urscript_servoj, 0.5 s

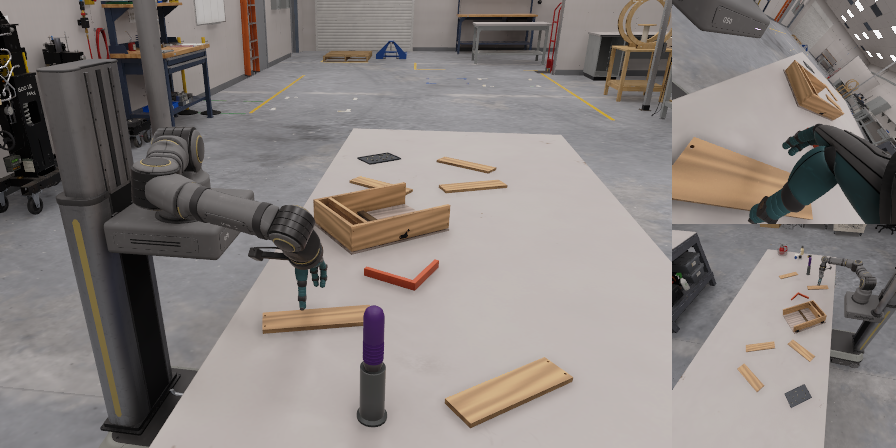R joints 81 88 83 68 -49 89 -98, 430 -250 66, 0 1 -100, 14 99 1, 76, tips 13 -5 104, 17 84 105, 4 84 105. Torso joints 514. Base. Camera 642 -1135 607, -16 90 -40, 98 17 -1
servoj([1.4126, 1.5429, 1.4568, 1.1808, -0.8536, 1.5566, -1.7036])
rq_move(15)
set_thumb([0.013, -0.005, 0.104])
set_index([0.017, 0.084, 0.105])
set_middle([0.004, 0.084, 0.105])
set_torso([0.514])
set_base([0.000, 0.000, 0.0000])

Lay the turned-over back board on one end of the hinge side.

servoj([1.2101, 1.5214, 1.4343, 0.9421, -0.8680, 1.7855, -2.0107])
set_middle([0.004, 0.083, 0.105])
set_torso([0.504])
